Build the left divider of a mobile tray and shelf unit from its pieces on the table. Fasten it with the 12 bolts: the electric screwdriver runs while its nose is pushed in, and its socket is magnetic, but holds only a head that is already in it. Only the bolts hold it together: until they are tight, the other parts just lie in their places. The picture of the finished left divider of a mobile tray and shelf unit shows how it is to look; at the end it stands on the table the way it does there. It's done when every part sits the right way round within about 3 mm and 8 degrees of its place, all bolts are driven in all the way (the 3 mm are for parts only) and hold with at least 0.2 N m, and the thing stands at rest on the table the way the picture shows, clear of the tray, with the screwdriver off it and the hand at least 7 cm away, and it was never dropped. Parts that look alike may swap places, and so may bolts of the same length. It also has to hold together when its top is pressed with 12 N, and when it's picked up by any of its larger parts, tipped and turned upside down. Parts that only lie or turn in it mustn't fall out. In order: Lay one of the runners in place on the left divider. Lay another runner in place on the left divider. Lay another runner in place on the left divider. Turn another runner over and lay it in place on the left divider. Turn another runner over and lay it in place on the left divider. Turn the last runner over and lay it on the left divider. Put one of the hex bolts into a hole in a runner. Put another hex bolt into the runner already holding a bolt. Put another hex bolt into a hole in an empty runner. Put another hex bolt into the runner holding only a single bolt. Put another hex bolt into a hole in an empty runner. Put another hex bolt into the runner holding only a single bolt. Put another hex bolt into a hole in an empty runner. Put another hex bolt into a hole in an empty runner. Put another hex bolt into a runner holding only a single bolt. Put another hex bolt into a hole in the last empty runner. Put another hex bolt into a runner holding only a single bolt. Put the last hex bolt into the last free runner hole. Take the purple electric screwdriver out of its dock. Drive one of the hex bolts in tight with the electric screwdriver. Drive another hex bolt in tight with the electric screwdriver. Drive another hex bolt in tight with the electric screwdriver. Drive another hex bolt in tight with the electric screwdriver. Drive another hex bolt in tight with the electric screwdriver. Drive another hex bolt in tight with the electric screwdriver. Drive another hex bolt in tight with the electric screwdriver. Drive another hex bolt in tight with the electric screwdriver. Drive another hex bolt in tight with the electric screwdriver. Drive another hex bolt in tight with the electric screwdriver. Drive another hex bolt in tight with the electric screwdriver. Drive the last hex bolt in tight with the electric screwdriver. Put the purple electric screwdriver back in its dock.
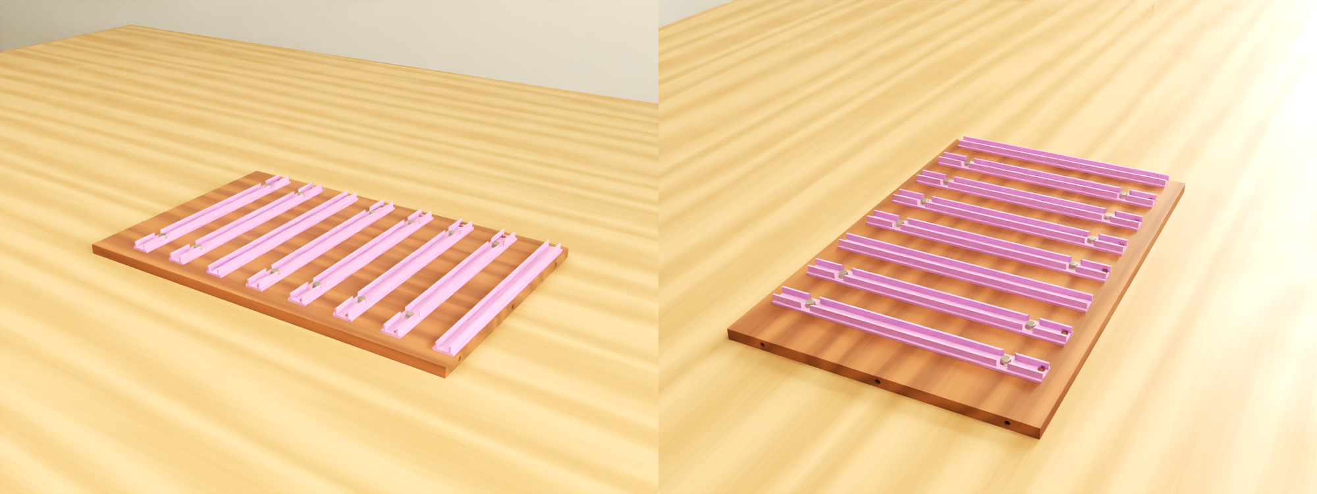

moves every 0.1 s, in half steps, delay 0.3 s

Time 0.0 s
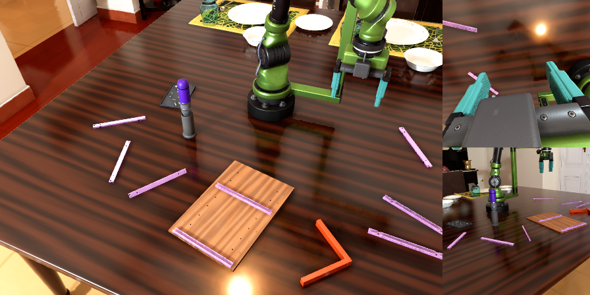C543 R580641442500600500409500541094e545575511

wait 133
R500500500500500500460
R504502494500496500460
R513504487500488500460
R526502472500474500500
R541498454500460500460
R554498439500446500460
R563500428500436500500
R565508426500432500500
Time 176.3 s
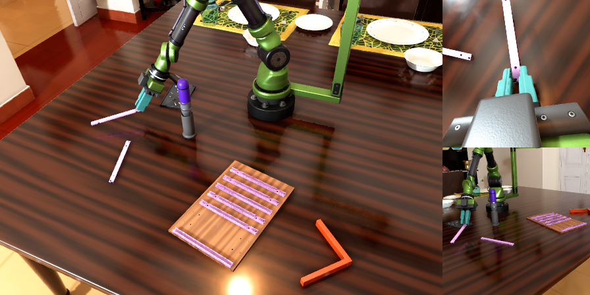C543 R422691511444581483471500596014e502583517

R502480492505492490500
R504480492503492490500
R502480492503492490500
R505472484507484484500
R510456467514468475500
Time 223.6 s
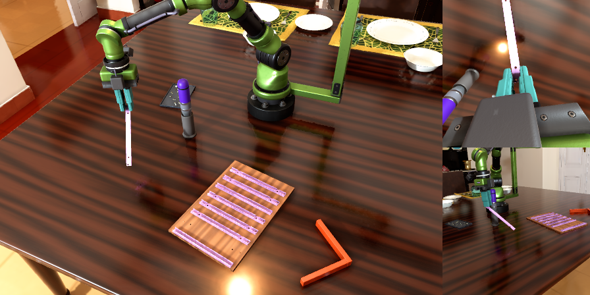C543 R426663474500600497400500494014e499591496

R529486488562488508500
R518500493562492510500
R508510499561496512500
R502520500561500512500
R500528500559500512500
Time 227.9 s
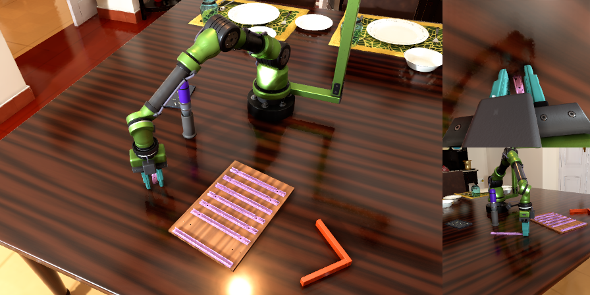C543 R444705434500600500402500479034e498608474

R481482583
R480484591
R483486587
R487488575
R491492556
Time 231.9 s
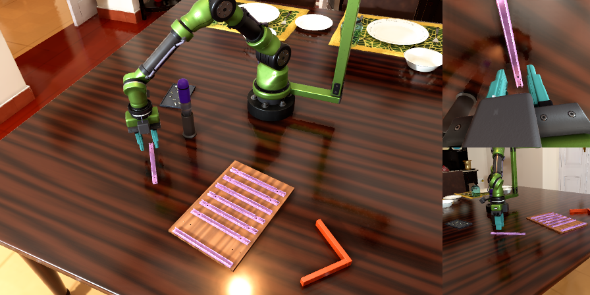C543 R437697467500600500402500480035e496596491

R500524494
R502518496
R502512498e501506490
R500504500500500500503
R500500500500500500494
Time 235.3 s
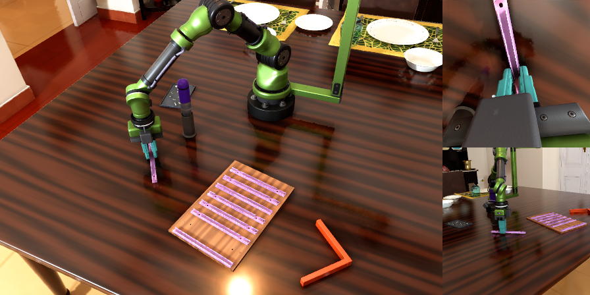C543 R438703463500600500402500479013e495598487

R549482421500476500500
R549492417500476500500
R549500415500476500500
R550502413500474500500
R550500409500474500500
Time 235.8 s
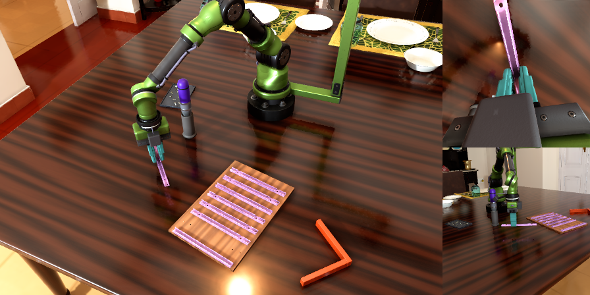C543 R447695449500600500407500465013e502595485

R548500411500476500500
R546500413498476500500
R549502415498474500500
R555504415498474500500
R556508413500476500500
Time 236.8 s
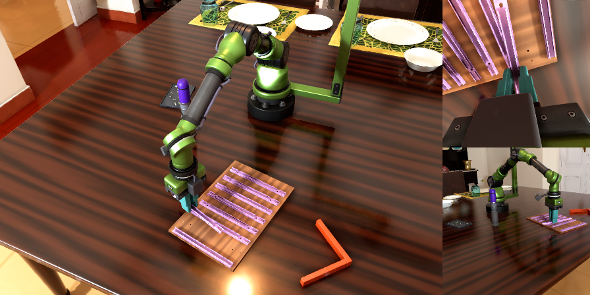C543 R474696403500600500432500427013e510610465

R507518480
R502512492
R500504498500500500500
hold
hold
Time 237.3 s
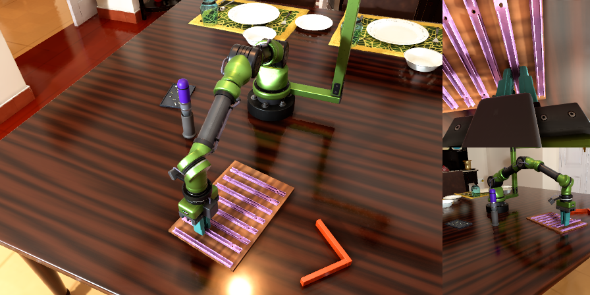C543 R481702391500600500441500419013e512620458

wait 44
R498502500
R498504500502500500500
R498504500
R500504500
R500504498
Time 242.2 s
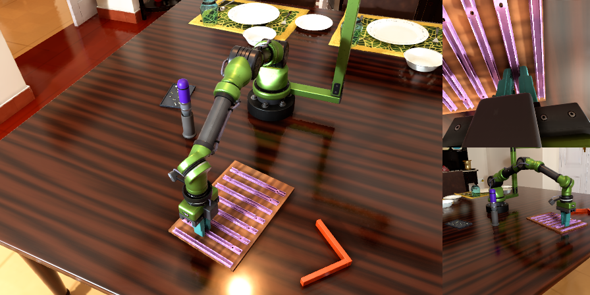C543 R481702390500600500441500419013e512621458

hold
R500502500
R500502500
hold
hold
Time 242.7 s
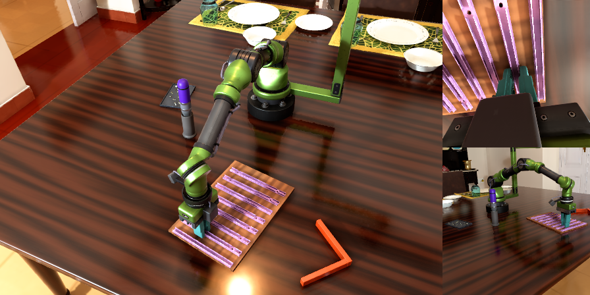C543 R481704390500600500441500419013e512623458

R500502500
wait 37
R500502500500500500514
R500502500500500500508
hold
hold
hold
R500498500
R500492498500500500509
R500482498
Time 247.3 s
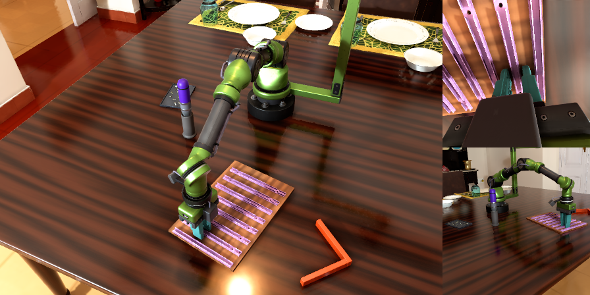C543 R481704390500600500441500419021e511622458

R500474500
R500478502
hold
hold
hold
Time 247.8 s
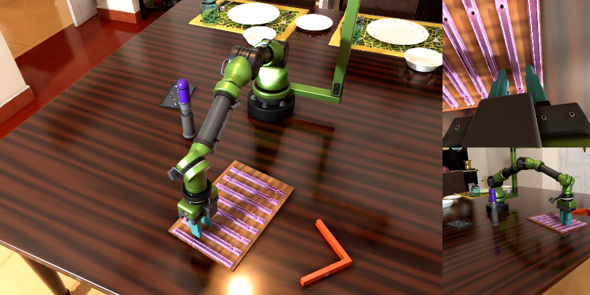C543 R481700390500600500441500419030e512621458

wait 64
R498496502
R496490506500502500540
R491478517500508500540
R484464531500514500540
R473452550500522500540
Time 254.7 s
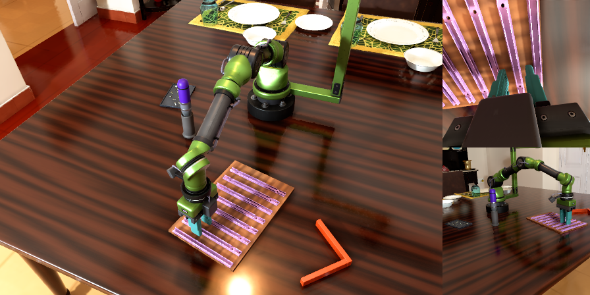C543 R481699390500600500441500419030e512620458

R464446568500530500540e503436540
R457448579500536500540
R453454585500538500500
R452460589502540500500
R452466589502540498500
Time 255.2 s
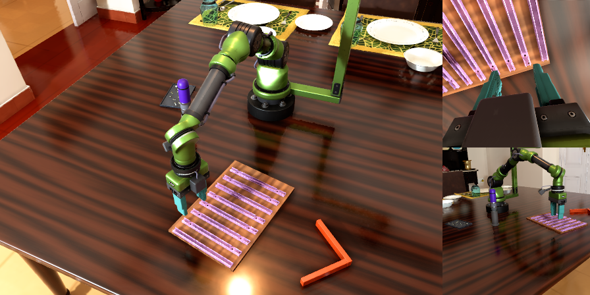C543 R474688403500600500427500432062e512608466

R452474589502540498500
R452482589500542500500
R450488593500544500500
R448492599502544500500
R448494599502544500500
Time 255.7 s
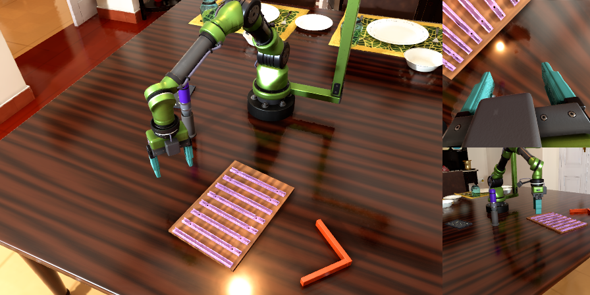C543 R461678426500600500407500463080e511595478

R450496597500544500500
R450498593500544500500
R448500591500546500500
R450502593502546500500
R454502597502546500500
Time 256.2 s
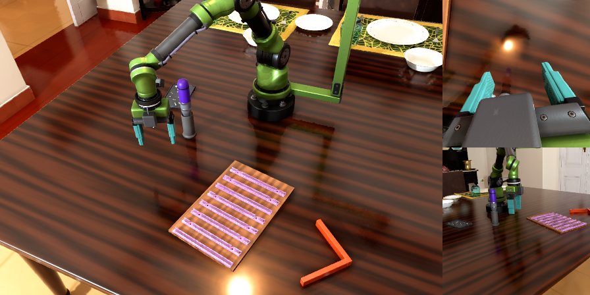C543 R449677449500600500400500499080e509589489

R464502600500548500500
R472502600500548500500e493496518
R486502603500550500500
R498502604500550500500
R511500605500552500500
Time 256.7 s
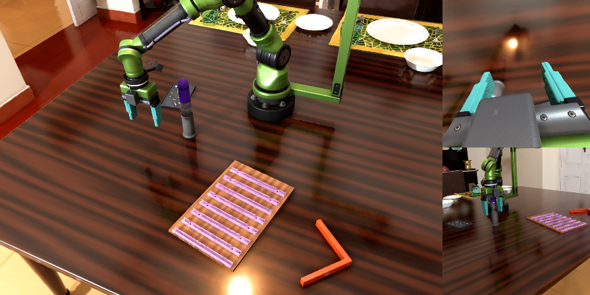C543 R436677478500600500411500545080e505588495

R524500604502552500500
R534502600502552500500
R542502595500554500500
R546502593500554500500
R544500595500556500500
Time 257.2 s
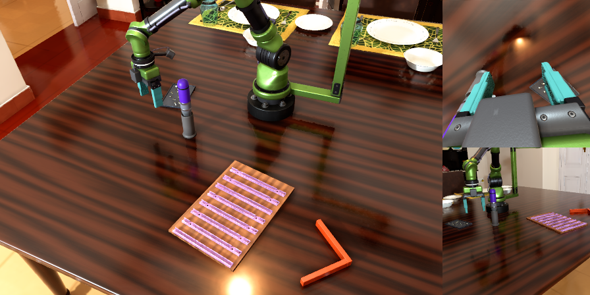C543 R438677505500600500441500581080e506584502

R544498597502556498500
R546496597502556498500
R544494591500552500500
R539494583500546500500
R530496562500536498500
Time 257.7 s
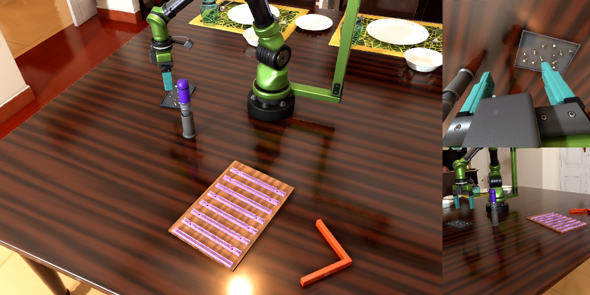C543 R450678531500600500489500599080e513580510

R522498539502524498500
R511500521502512500500
hold
hold
hold
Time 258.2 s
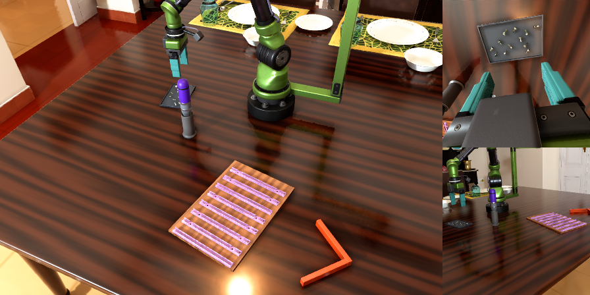C543 R458676547500600500523500597080e516578516

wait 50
R500500500500498500460
R500500500500490500460
R500502500500478502460
R498502498500460504460
R498508496500444504463
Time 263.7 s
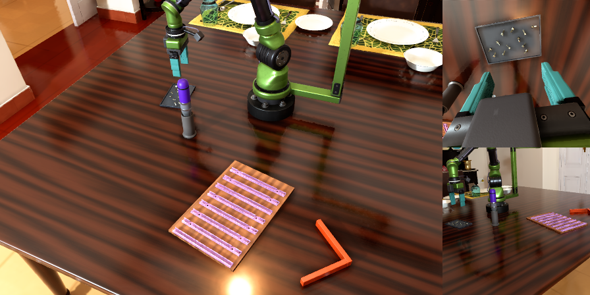C543 R458677548500600500523500597080e516578516

R500522496500436504500
R500542494500436504500
R498566494500446504500
R498582496498460504500
R500582500498474502500
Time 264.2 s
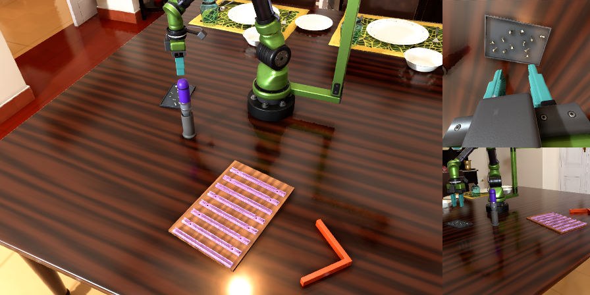C543 R458679547497600499483500599040e516577518

R500568502500486502500
R500546500500492502500e464518498
R502526500
hold
R500502500
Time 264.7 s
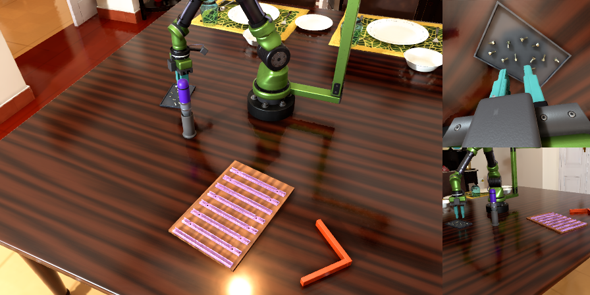C543 R457698546495600497452500588026e503583518

hold
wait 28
R500502500500502500485
R498504502500506500500
R496506502500508500500
R496506502500506500500
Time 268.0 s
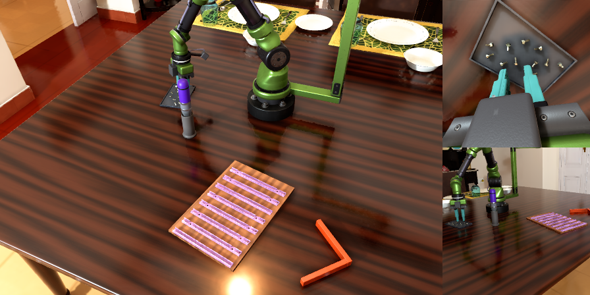C543 R458701546495600497451500587026e500584518

R498506500
hold
R498504500
R500506500
R500508500
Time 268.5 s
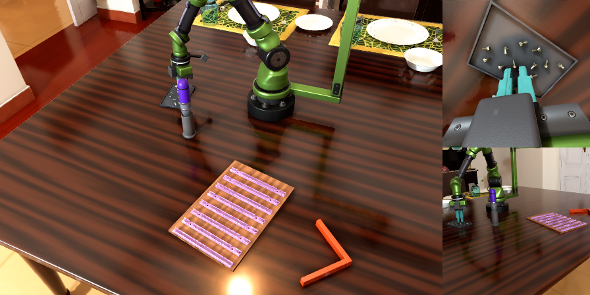C543 R457703546495600497454500589011e498585518

R500510500
R500508500
hold
hold
hold
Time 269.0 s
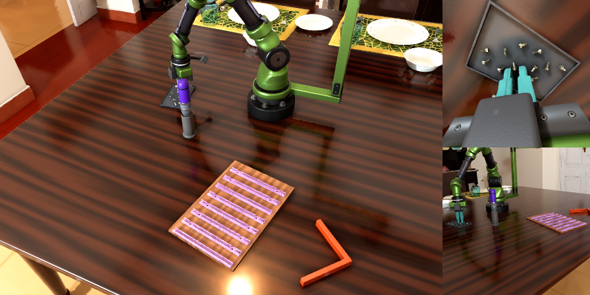C543 R457705546495600497454500589011e497586518

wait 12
R500500500
R500498500
R500496500
hold
hold
hold
hold
hold
hold
hold
hold
hold
hold
hold
R502502500
hold
hold
hold
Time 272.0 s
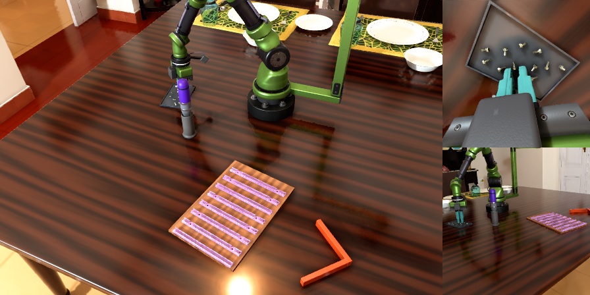C543 R457704546495600497454500589011e497586518

hold
hold
hold
hold
hold
hold
hold
hold
hold
hold
R502500500
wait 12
R500500500500500500497
hold
hold
R500500500500500500509
R500500500500500500497
hold
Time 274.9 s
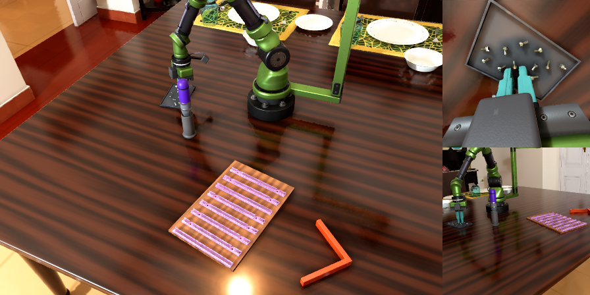C543 R457704546495600497454500589011e497586518

hold
hold
R500500500500500500497
hold
hold
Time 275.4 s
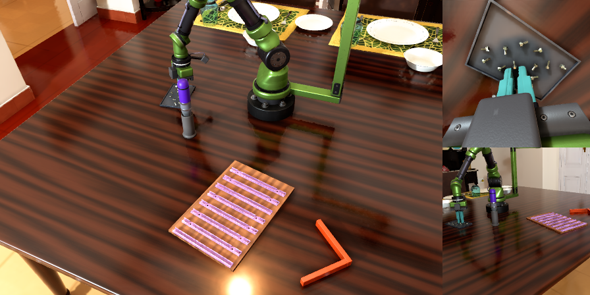C543 R457704546495600497454500589006e497586518

hold
R500500500500500500496
R500500500500500500497
hold
R500500500500500500509
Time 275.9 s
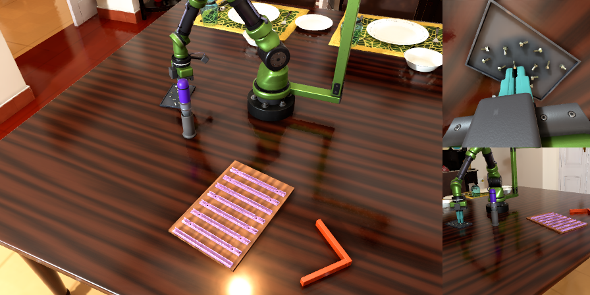C543 R457704546495600497454500589006e497586518

hold
hold
hold
R500500500500500500509
hold
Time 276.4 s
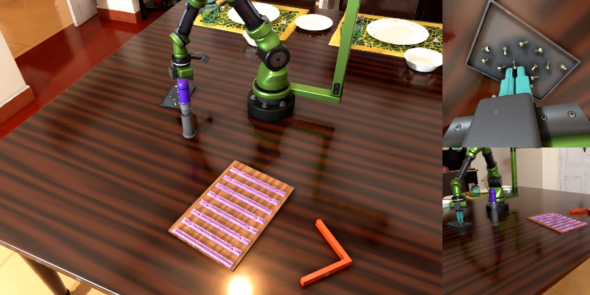C543 R457704546495600497454500589006e497586518

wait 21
R500496500500500500504
R502488500
R502474498502498498500
R502456494502494498500
R503434488502490496500
R503414482502486494500
R503402476502484494500
R504398472502482494500
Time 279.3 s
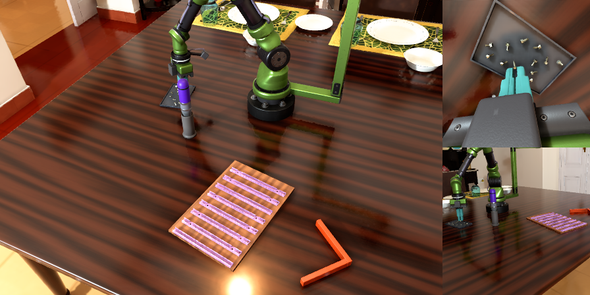C543 R458699546495600498453500588006e502583517

R506396468504480494500
R506398468504480492500
R506400462504478492500
R507402456506472492500
R509406448509466491500
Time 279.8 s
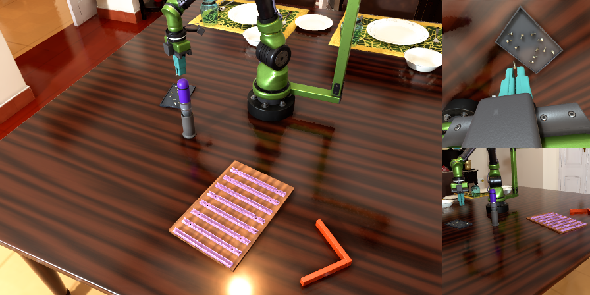C543 R459673540500600500440499580006e523575520

R514416439511460489500
R516432429513452489500
R521452421517446489500
R521468413519442489500
R520482403521438491500
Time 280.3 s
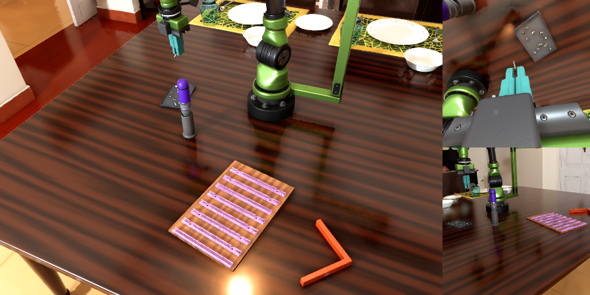C543 R461648528506599508420499561005e534574527

R518492397522436495500
R517498395522434497500
R517502393522436499500
R515504391522436503500
R515502389522436507500
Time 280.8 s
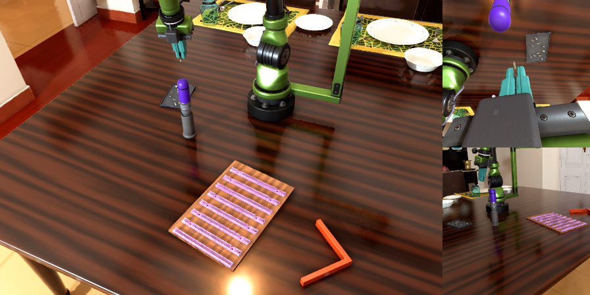C543 R467640504503596530401500511005e533574523

R517498387521436509500
R521500387519436511500
R525502389517436513500
R525506391515436515500
R523512391515436517500
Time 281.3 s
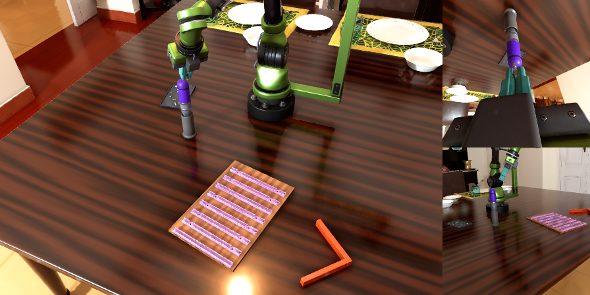C543 R471640475477587544412500453005e531575511

R523518391511438519500
R527524391509438519500
R527534393507440520500
R524542397505440520500
R524548401501442520500
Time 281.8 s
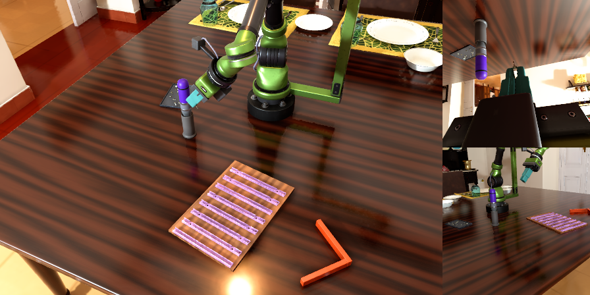C543 R477643445442575532452500412005e533578499

R526552405499444520500
R526558407497446520500
R526562411497448518500
R527566416495448518500
R525570421493450516500
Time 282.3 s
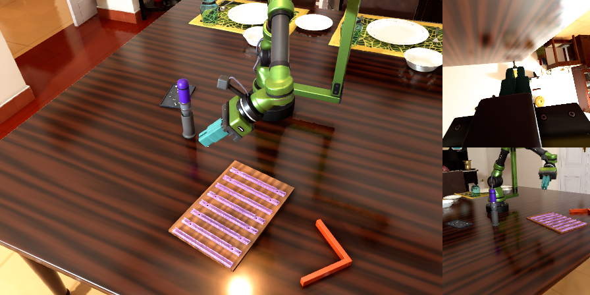C543 R485654418421561497504500400005e536582489

R523572425491452513500
R520574429491454513500
R520578433489454513500
R520582435489456511500
R522576441489460509500
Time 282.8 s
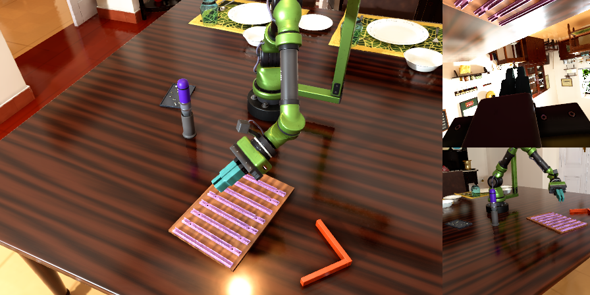C543 R492671396423547457549500413005e538590477

R517564451492468507500
R510548465494476504500
R503532478496486502500
R499518490
hold
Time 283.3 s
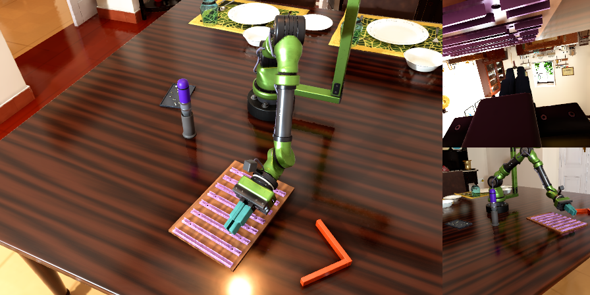C543 R498689380439536429576500435005e539605462

hold
hold
hold
hold
R500500500
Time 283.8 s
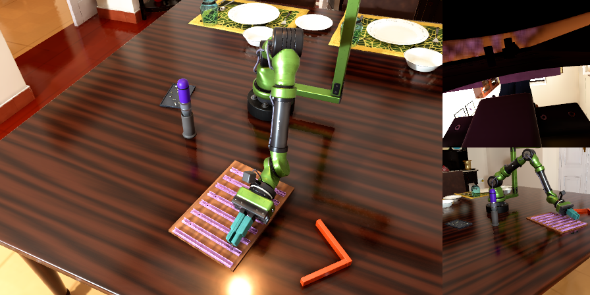C543 R499696376445533423581500442005e537609459

hold
hold
hold
hold
hold
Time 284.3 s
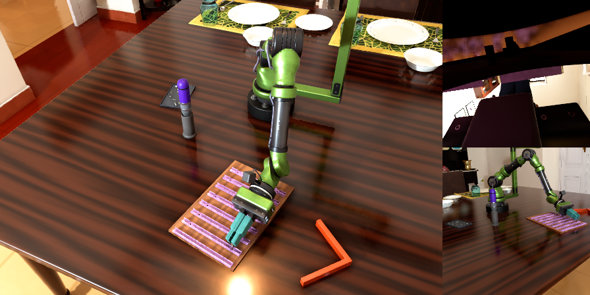C543 R499696376445533423581500442005e537609459

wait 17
R498502498
R496504496
R496504496
R498504496
R498506496
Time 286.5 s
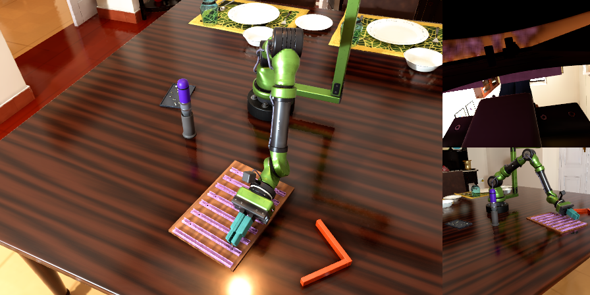C543 R499696376445533423581500442006e537610459

hold
R498506498
hold
R500504500
hold
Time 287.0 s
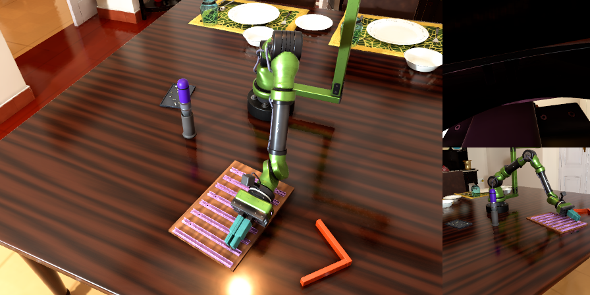C543 R498697375445533423581500442006e537611458

hold
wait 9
R502504502
R504506504
R504508506
R504510504
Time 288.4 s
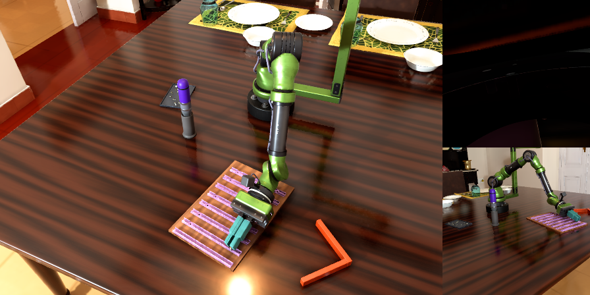C543 R498698375445533423581500442006e537612458

hold
hold
hold
hold
hold
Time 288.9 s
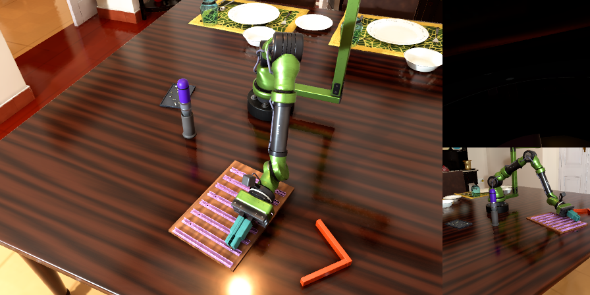C543 R499698375445532423581500442005e537612458

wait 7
R504510504
R506510506
R506508504
hold
R500500498500500500504
hold
hold
